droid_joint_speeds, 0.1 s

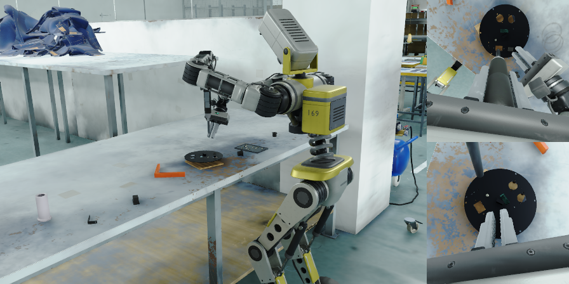R joints 86 24 -98 76 -60 56 -73, 505 9 119, -7 60 -80, 93 33 17, 10. L joints 110 20 -95 81 -70 95 93, 471 62 281, -1 -1 -100, 53 -85 0, 31. Torso joints 365. Base. Camera -802 1516 649, 63 -73 -27, -76 -64 -3

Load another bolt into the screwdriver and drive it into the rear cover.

[0.31, 0.50, -0.16, 0.62, -0.61, 0.20, -0.68, 0.91, -0.08, -0.52, 0.01, -0.34, -0.02, -0.08, 0.17, 1.00, -0.003, 0.000, 0.000, 0.00]
